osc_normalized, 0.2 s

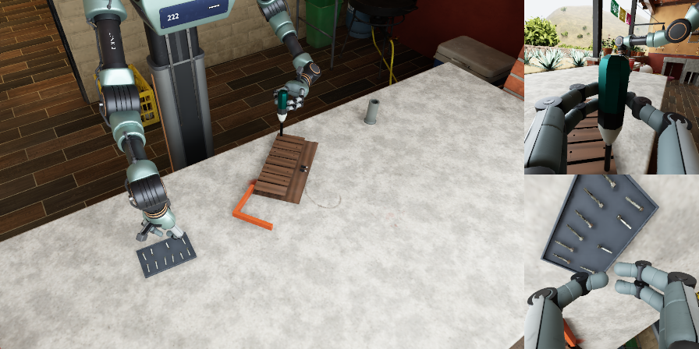R 529 -346 50, -20 10 -97, -83 -54 12, 6, tips 0 -12 129, 12 11 131, -12 11 130. L 327 197 167, 49 -87 5, -87 -49 1, 27, tips 0 23 145, 12 -20 146, -12 -21 146. Base. Camera 1252 -496 964, -59 39 -70, 55 84 0

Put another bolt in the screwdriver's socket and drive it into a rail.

[0.000, 0.000, 0.000, 0.000, 0.000, 0.000, 0.91, 0.000, 0.000, 0.000, 0.000, 0.000, 0.000, 0.000, 0.000, 0.000, -0.002, 0.001, -0.006, 0.000, 0.000, 0.000, 0.81, 0.000, 0.000, 0.000, 0.000, 0.000, 0.000, 0.000, 0.000, 0.000, 0.000, 0.000, 0.000]
